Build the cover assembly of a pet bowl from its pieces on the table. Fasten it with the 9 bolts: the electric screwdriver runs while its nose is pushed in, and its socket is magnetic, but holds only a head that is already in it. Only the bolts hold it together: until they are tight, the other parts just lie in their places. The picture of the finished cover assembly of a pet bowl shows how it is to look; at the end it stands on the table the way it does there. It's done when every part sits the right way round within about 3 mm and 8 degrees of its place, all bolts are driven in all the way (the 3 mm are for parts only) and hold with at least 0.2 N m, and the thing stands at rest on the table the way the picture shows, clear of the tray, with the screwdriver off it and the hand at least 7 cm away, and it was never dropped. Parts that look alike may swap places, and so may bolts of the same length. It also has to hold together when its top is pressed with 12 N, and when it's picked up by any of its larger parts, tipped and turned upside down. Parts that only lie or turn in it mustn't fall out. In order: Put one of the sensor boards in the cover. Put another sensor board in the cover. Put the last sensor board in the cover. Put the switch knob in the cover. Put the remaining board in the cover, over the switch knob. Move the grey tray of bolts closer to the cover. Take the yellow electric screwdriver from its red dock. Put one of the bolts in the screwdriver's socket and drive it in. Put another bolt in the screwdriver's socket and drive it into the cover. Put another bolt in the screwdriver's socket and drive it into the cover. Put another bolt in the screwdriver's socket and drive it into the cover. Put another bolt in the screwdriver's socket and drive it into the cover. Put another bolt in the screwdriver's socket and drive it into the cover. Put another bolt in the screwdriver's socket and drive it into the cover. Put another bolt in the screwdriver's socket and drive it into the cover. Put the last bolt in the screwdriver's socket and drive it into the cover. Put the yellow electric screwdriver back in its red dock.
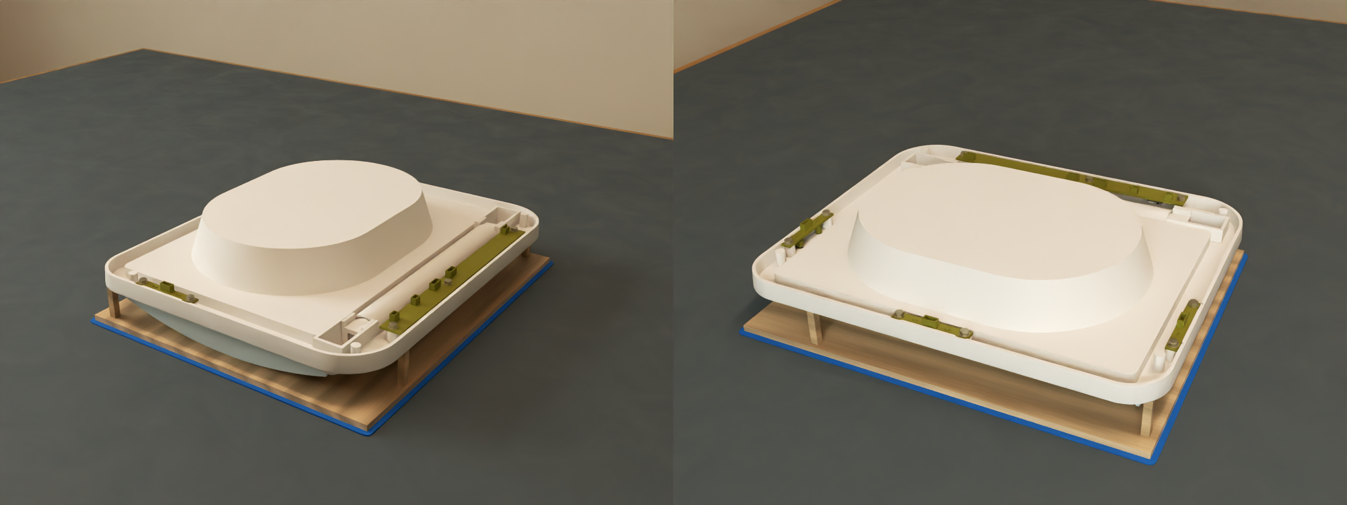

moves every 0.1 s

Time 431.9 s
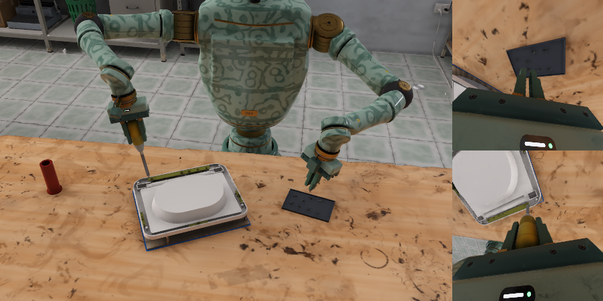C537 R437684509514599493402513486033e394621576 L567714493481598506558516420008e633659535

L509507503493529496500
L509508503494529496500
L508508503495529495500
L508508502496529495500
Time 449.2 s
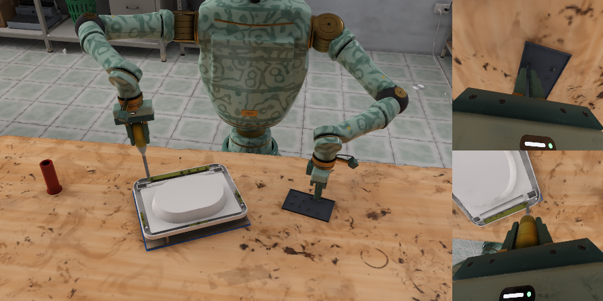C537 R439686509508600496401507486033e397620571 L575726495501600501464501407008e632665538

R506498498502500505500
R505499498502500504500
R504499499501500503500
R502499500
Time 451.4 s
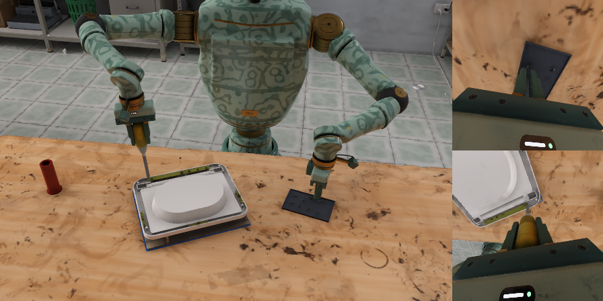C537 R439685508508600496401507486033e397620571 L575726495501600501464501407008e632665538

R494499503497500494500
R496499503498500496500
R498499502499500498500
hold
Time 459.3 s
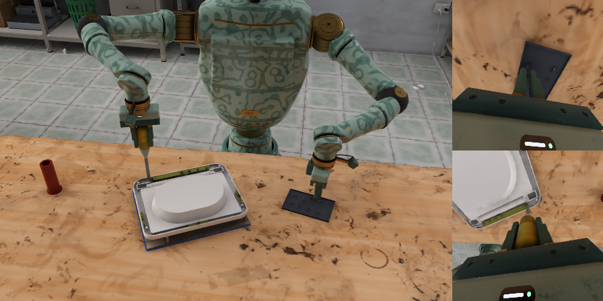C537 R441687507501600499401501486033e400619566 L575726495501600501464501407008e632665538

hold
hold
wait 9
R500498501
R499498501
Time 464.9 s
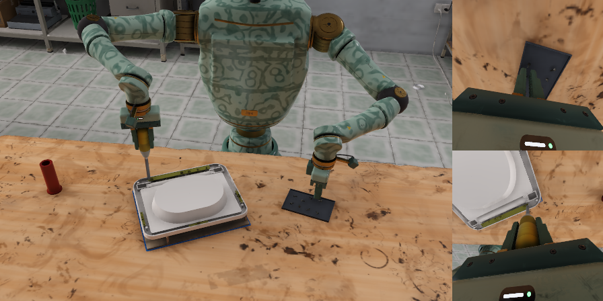C537 R442688507500600500401500486033e400620565 L575726495501600501464501407008e632665538

hold
hold
R500504501
hold
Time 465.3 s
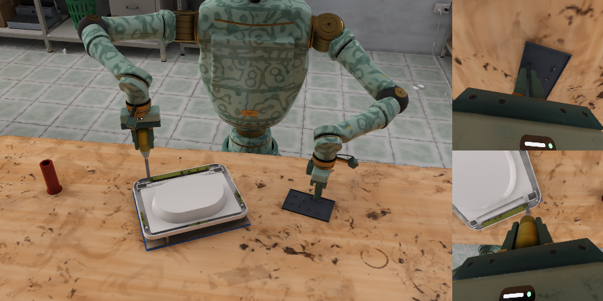C537 R442688507500600500401500486033e400620565 L575726495501600501464501407008e632665538

hold
R500504501
hold
hold
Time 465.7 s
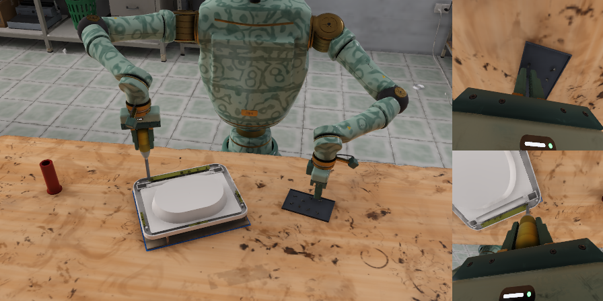C537 R442689507500600500401500486033e400620565 L575726495501600501464501407008e632665538

hold
hold
hold
hold
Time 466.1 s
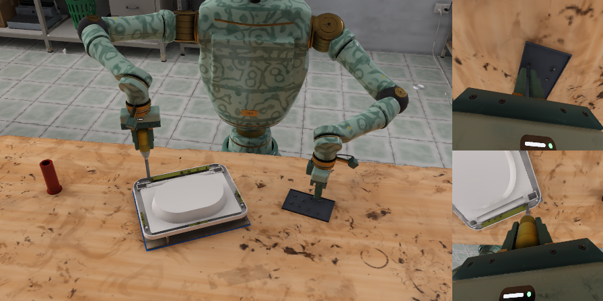C537 R442689507500600500401500485033e400620565 L575726495501600501464501407008e632665538

hold
R499502501
R499500501
R499499501
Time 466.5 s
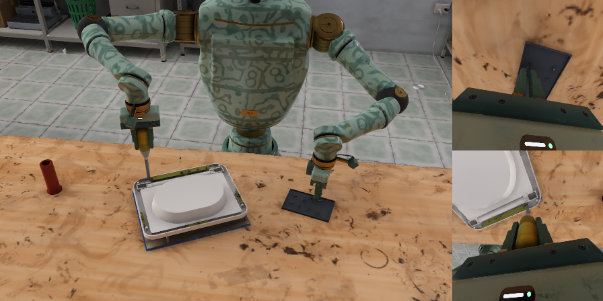C537 R441688507500600500401500486033e400620565 L575726495501600501464501407008e632665538

R500498501
hold
R500499501
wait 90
L500500501
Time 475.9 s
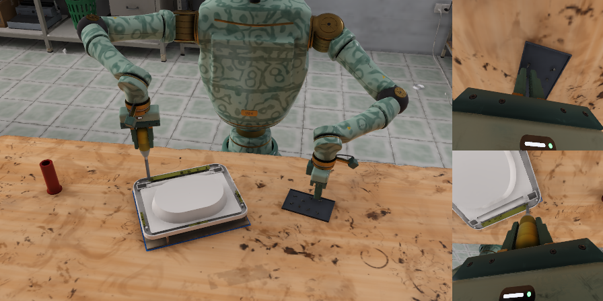C537 R441688507500600500401500486033e400619565 L575726495501600501464501407008e632665538

L500502501500501500500
L500505501500502500500
L500507501500503500500
L501508501
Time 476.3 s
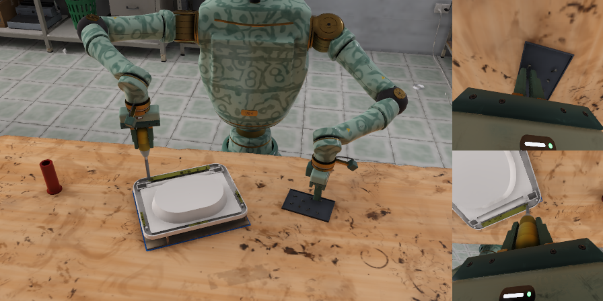C537 R441688507500600500401500486033e400619565 L574729495501600501462501408008e632666538

L500506501
L499504501
L500502500
L501501500
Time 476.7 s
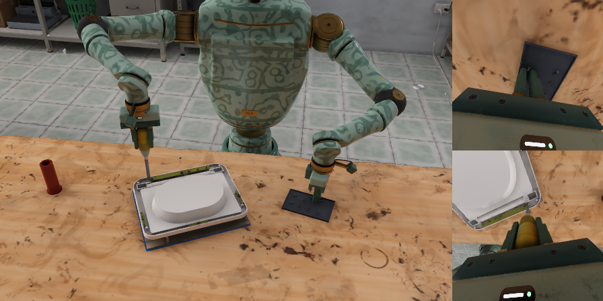C537 R441688507500600500401500486033e400619565 L574731495501600501461501408008e631667538

L500501500
hold
L500500501
L500500501500501500492
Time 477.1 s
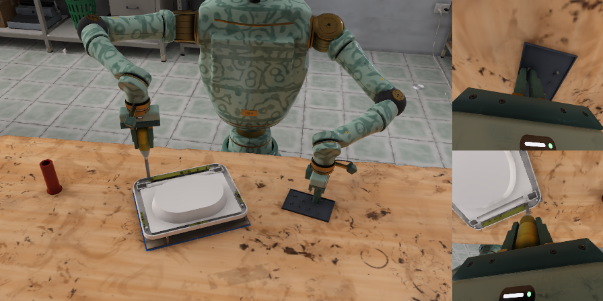C537 R441688507500600500401500486033e400619565 L574731495501600501461501408008e631667538

hold
L500500501500500500500
hold
hold
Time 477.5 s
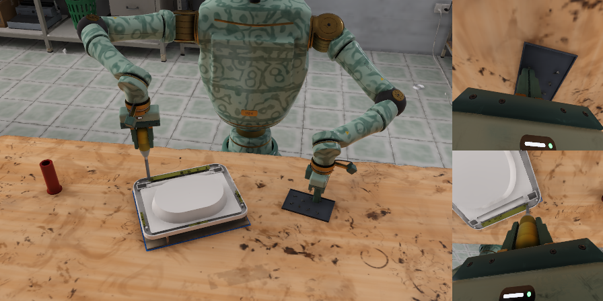C537 R441688507500600500401500486033e400619565 L574731495501600501461501408001e631667538

hold
hold
hold
hold
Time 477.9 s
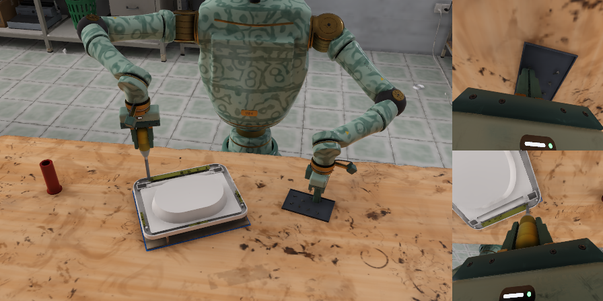C537 R441688507500600500401500486033e400619565 L574731495501600501461501408002e631667538

hold
hold
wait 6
R500498501 L500496500
R500496501 L499492500500498500500
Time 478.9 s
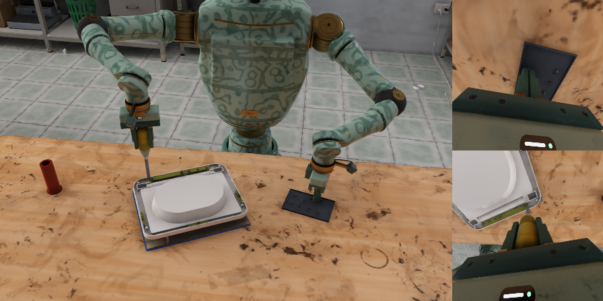C537 R441688507500600500401500486033e400619565 L574730495501600501461501408002e632667538

R500493501 L498489500501493502500
R500490501 L497487500502487503500
R501489501 L495488499502480504500
R503487500 L493491499503475505500
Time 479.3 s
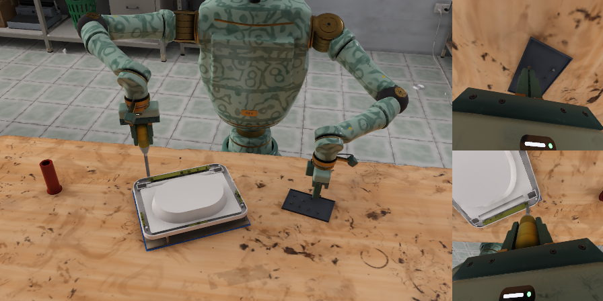C537 R441684507500600500401500486033e400618566 L572725495495600503484502401002e632665538

R509481498499500498500 L492493499504473506500
R516474496498500497500 L493494499505473506500
R525468495498500495500 L492496500506472505500
R533467493498500494500 L492497499506472505500
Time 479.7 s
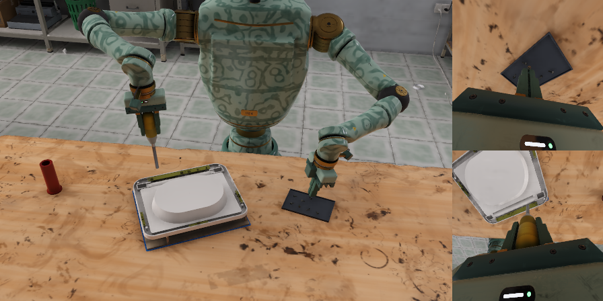C537 R448674506505600498401504486033e402613564 L569723494486599507521509403002e633664537

R539469491497500493500 L492497499507473505500
R543474490497500493500 L492497499507473505500
R546479489498500492500 L491498498507473505500
R547484489498499491500 L491499498508473505500
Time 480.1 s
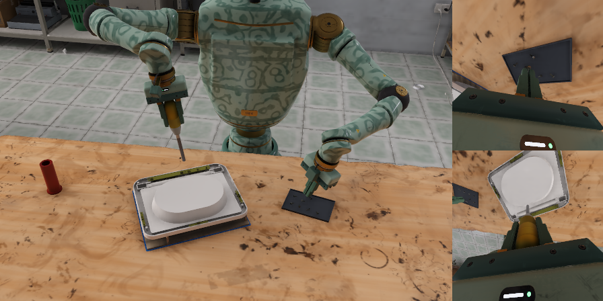C537 R469662500517598494402516485033e409608557 L565723493474596509561524425002e633663537

R548491489498499491500e519495481 L490499498509473504500
R548497490498500491500 L490499498510473504500e498502499
R547502491499500491500e519505481 L490500499510473504500
R545510490500500490500 L490502499511474504500
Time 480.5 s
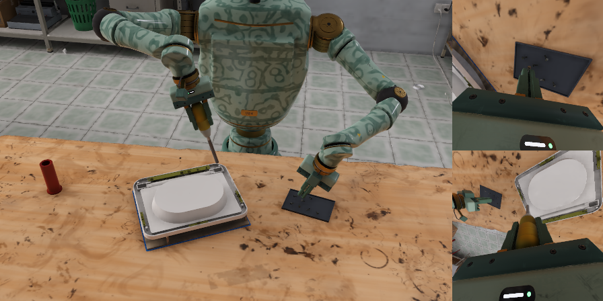C537 R490662496530595493405528484033e418608548 L561723492464593511584537460002e632664537

R545511489499500490500 L490498496511474504500
R544517492499500490500 L490499498512474504500
R543522493500500490500 L490499497512474504500
R539525492500500491500 L489499498512475504500
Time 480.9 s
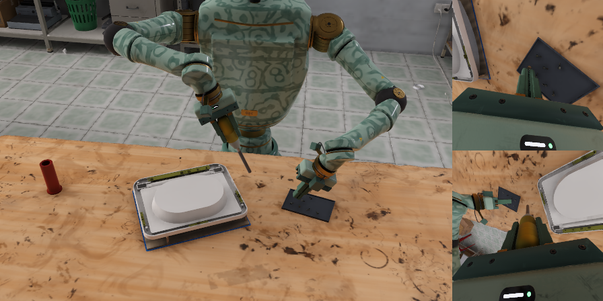C537 R510670492543590494410542484033e427615540 L556723490454588512589546503002e631665536

R533526494500500492500 L489499498513475503500
R525523496500500494500e513518491 L489499498514475503500
R516518498500500496500 L489498498515476504500
R509513500 L490498499515476504500
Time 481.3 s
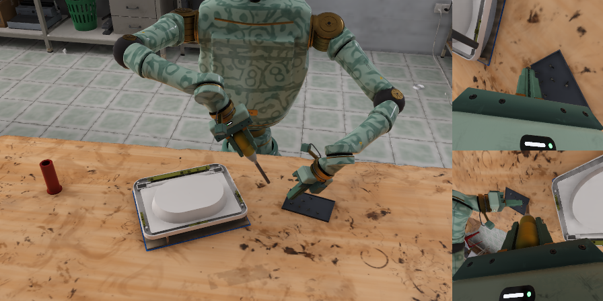C537 R520680490550587494414548485033e433623535 L551722489445583512577544546002e629665536

R505509501 L490498499515476503500
R503505500 L490497498516476503500
L490496499517477504500
L491496499517478504500
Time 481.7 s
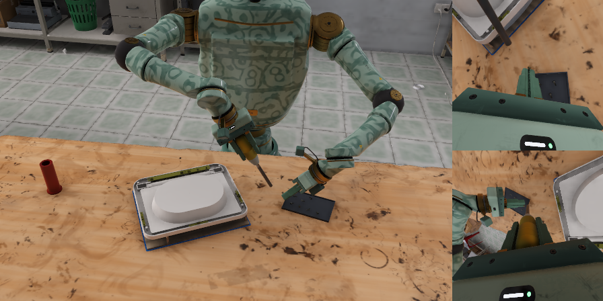C537 R521682490550587494414548484033e435625534 L548721488438578511556534576002e629666536

L490495499517478504500
L490494499517478503500
L490493499517479503500
L490492499515482503500
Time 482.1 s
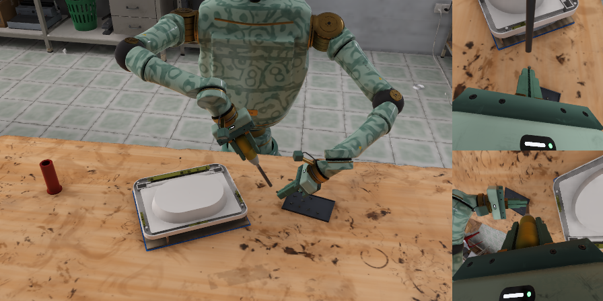C537 R521682490550587494414548484033e434625534 L543719488430571509522510597002e628666536

L491491500511487503500
L493490501507492502500
L495492501
L497494501
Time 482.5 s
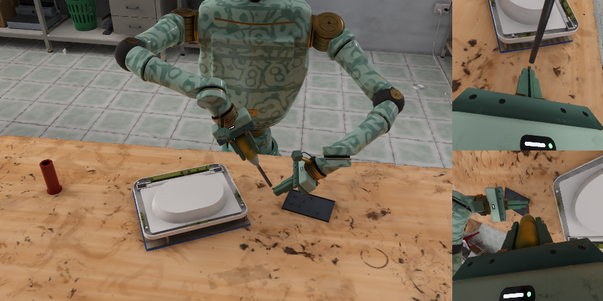C537 R521682490550587494414548484033e434625534 L540716488428569508512501599002e629665535

R500499501 L499496501500500500500
hold
hold
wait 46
R502499500
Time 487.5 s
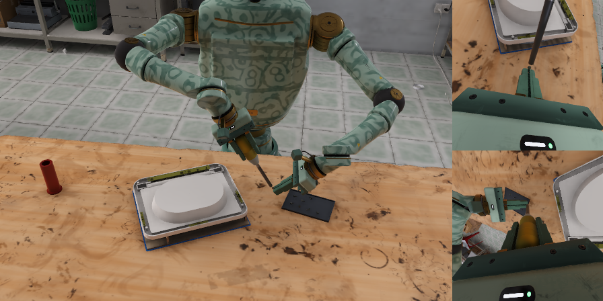C537 R521682490550587494414548484033e434625534 L540715488428569508512501599002e629665535

R503500500
hold
R501500501
R501500501
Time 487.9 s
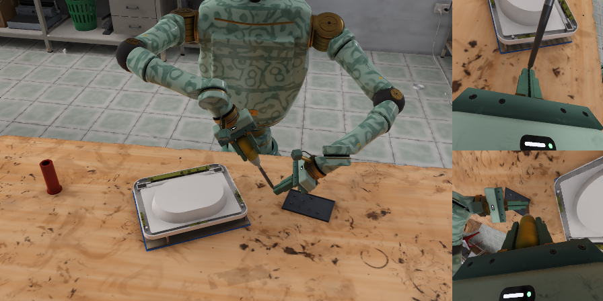C537 R522683490550587494414548484033e435626534 L540715488428569508512501599002e629665535

R501501500
hold
R501500501
R501500501
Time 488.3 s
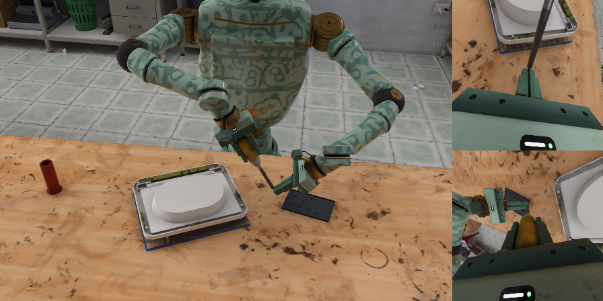C537 R522683490550587494414548484033e436626534 L540715488428569508512501599002e629665535

R502501501
R502503500
R502503501
R502503501
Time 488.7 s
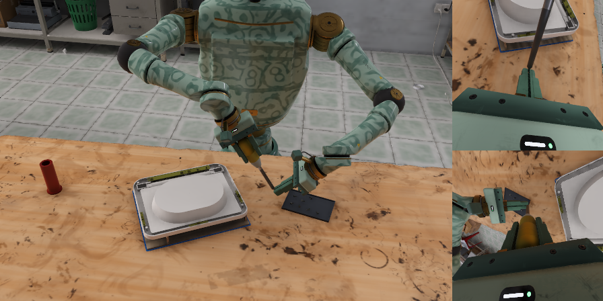C537 R523684490549587494414548484033e436626534 L540716488428569508512501599002e629665535

R503503501
R503504501
hold
hold
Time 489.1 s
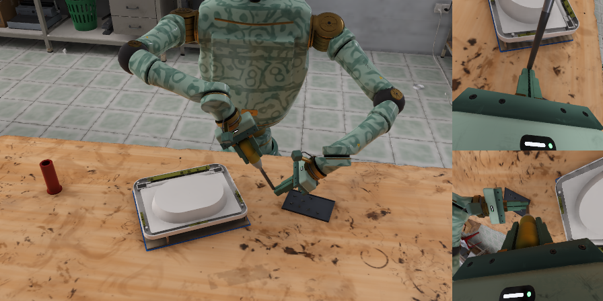C537 R523685490550587494414548484033e437627533 L541716488428569508511501599002e629665535

R502502501
R502503501
hold
hold
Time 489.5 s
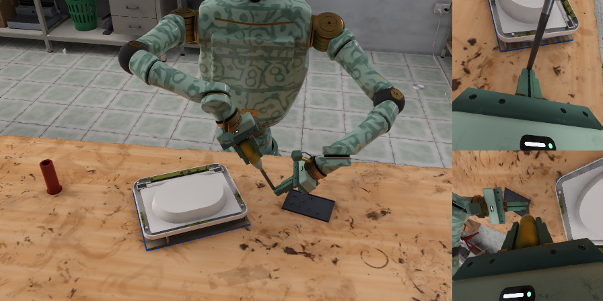C537 R523685490550587494414548484033e437627533 L541716488429570508512501599002e629665535

hold
R500500501
R499499501
R499498501
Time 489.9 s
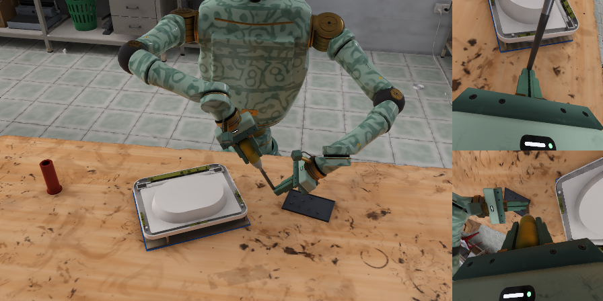C537 R523685490550587494414548484033e436627533 L540716488428569508512501599002e629665535

hold
R500499501
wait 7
R500499501
R499498501 L499499500500500501514
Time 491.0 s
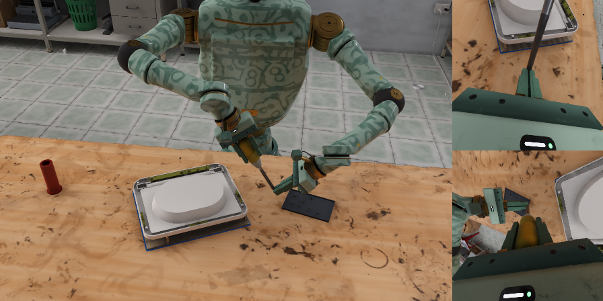C537 R523684490550587494414548484033e436627534 L540715488428569508512501599002e629665535

L499499500500500500509
hold
L501500501500500500500
hold
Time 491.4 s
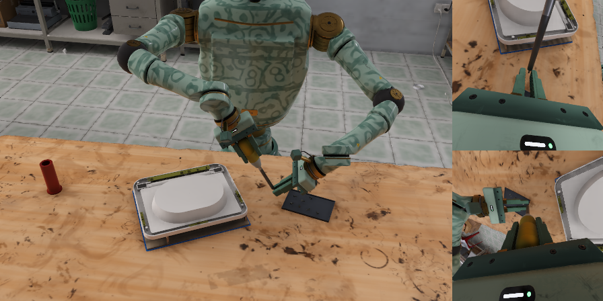C537 R523684490550587494414548484033e436627534 L540715488428569508512501599011e628665535

hold
R500498500
hold
R499497501
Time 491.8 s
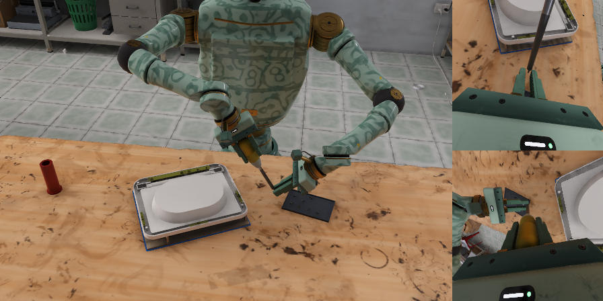C537 R523684490550587494414548484033e436627534 L540715488428569508512501599011e628665535

R498496501
R497494501
R497492501
R496491502
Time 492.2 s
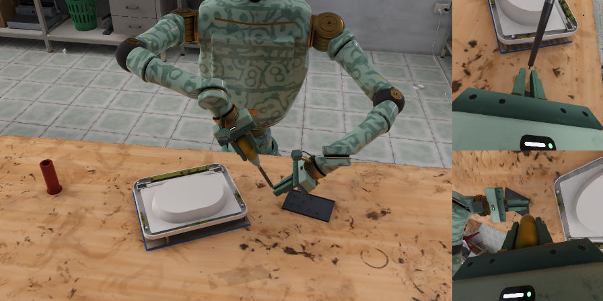C537 R521682490550587494414548484033e435626534 L540715488428569508512501599011e628665535

R495491502
R496492501
R497494501
R498495501
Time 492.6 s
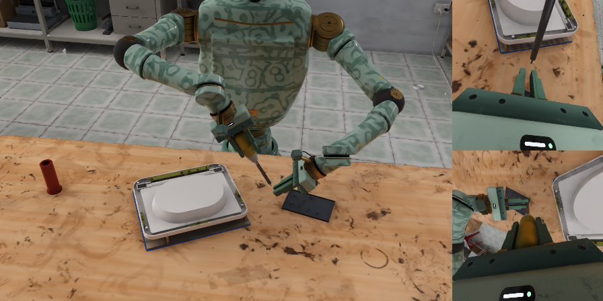C537 R520679490550587494414548484033e434624535 L540715488428569508512501599011e628665535

hold
hold
hold
hold
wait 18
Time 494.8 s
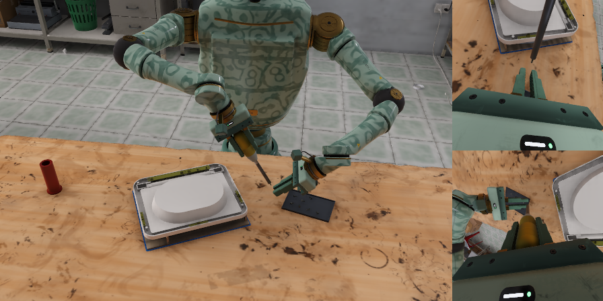C537 R520679490550587494414548484033e433624535 L540715488428569508512501599011e628665535

hold
hold
hold
hold
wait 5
